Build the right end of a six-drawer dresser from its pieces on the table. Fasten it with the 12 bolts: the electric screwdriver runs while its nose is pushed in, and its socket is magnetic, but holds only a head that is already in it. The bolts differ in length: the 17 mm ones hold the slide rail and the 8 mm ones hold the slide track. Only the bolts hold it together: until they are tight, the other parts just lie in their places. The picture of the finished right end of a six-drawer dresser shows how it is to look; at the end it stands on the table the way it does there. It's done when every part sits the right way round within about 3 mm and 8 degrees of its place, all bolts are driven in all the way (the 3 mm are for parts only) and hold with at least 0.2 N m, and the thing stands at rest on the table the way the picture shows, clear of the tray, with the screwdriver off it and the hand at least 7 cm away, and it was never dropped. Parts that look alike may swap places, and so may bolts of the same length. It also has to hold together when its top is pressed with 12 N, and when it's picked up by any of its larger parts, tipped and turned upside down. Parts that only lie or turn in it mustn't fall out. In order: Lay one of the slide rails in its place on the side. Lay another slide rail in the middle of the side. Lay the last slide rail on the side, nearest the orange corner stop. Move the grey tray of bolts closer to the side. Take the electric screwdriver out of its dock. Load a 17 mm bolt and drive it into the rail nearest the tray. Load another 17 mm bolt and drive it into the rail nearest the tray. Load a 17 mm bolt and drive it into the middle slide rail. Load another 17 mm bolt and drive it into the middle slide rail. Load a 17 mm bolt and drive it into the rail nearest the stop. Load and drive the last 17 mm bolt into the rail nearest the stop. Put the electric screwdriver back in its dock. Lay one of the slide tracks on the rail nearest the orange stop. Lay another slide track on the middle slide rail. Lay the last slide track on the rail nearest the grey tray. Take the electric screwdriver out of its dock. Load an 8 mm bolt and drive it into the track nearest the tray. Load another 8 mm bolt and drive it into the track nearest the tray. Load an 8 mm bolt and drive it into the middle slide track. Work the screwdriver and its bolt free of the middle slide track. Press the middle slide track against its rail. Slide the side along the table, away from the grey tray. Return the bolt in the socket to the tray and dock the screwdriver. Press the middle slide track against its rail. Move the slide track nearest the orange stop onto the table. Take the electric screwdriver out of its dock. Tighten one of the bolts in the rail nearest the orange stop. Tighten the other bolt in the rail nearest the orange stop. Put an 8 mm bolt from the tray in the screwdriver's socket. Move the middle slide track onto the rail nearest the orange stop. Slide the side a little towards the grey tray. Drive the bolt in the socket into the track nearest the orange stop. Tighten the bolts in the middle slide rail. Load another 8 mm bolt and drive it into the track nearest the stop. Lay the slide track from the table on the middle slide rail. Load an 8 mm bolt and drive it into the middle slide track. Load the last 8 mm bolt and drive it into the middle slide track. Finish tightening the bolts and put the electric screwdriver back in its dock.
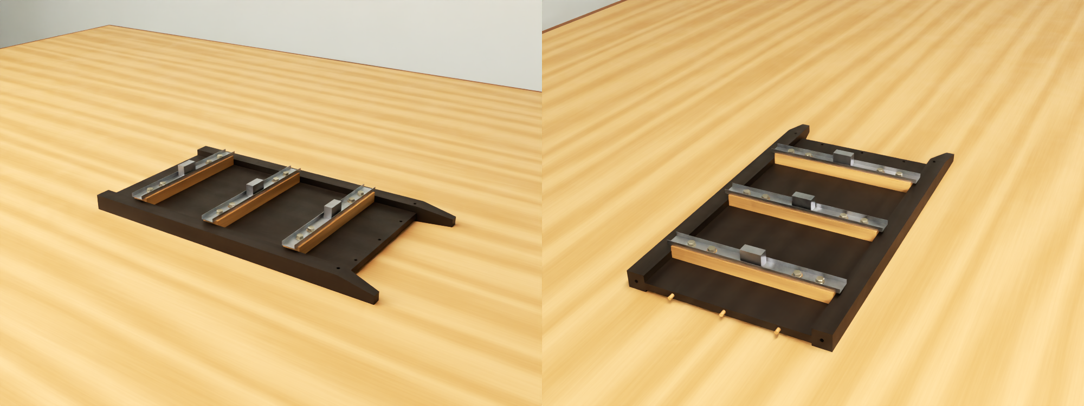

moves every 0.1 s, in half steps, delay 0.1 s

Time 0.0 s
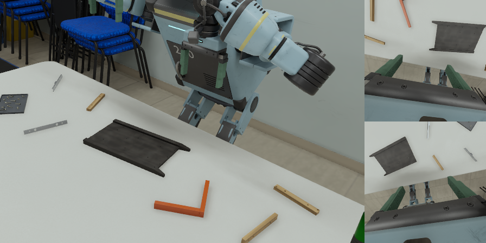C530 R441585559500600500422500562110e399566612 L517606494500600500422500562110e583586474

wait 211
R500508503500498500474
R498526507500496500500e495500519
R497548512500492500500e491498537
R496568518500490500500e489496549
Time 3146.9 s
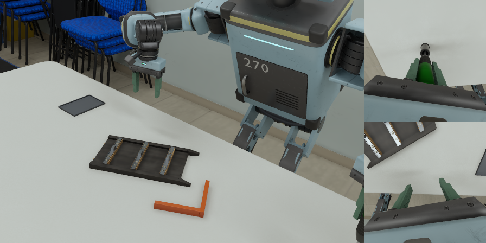C530 R477643541501600500408500540070e458607613 L595629385499600499448500585031e654585434

L503550500
L502534499
L500524500
L498520501
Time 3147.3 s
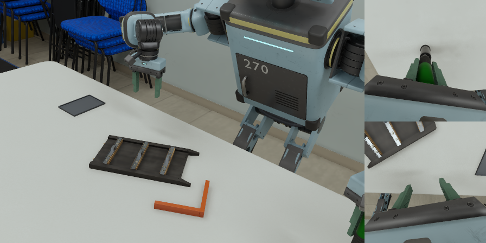C530 R477643541500600500408500540070e458608613 L596639384499600499448500585031e655588434

L498518501
hold
hold
hold
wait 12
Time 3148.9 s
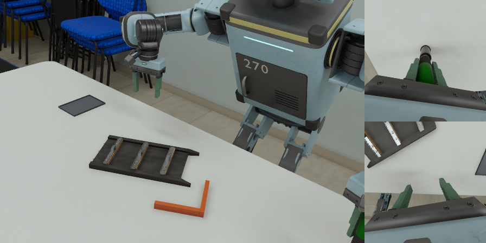C530 R477643541500600500408500540070e458608613 L596640385499600498447501585031e655589434

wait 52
L498514501
L498508501
L500502503
L501496502
L502494503
L502494503
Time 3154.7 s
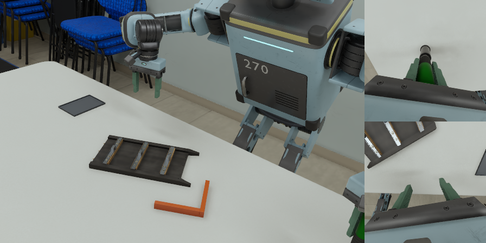C530 R477643541500600500408500540070e458608613 L596640385499600499448500585031e656589434

L501496504
hold
hold
hold
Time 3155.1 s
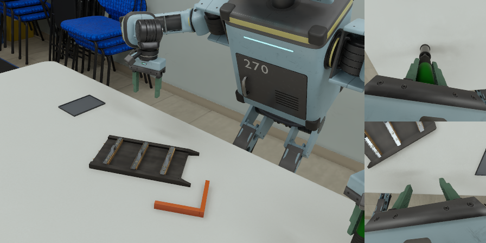C530 R477643541500600500408500540070e458608613 L596639385499600499448500585031e656588435

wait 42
L500500500
L500502500
L500506500
L498506501
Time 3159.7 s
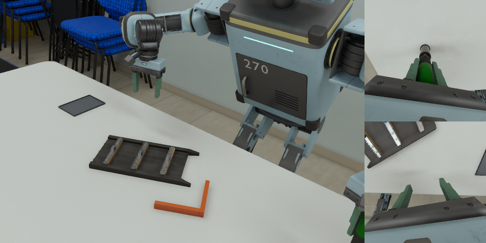C530 R477643541500600500408500540070e458608613 L596640385499600499448500585031e656589435

L498504501
L498504501
L501506502
L501506502
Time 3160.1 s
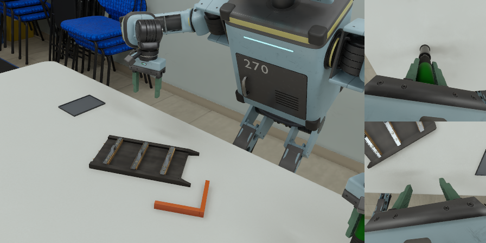C530 R477643541500600500408500540070e458608613 L596641385499600499448500585031e656589435

hold
L500500500
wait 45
L500500500
L500502500
hold
L500502500500500500531
